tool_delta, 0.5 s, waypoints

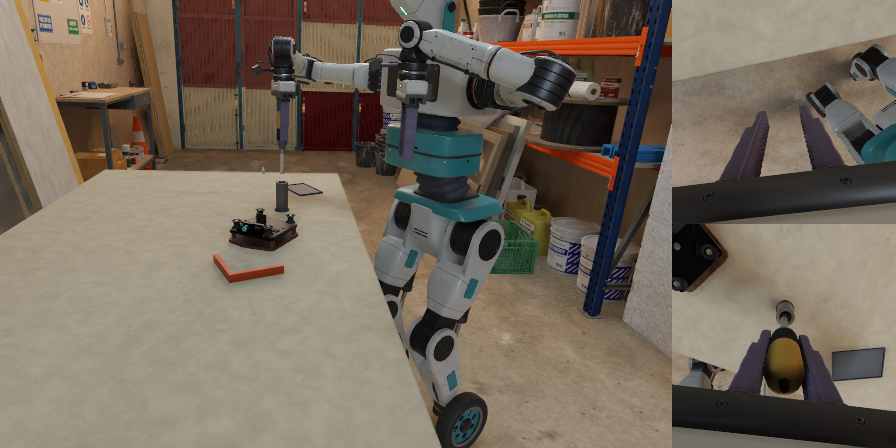R -158 247 1559, -1 100 -1, -32 0 95, 34. L 171 213 1153, 0 100 0, -3 0 100, 40. Base. Camera 491, 1 32 95, 100 -4 0

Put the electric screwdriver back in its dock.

R499505564499499500490 L500500500 B500500500
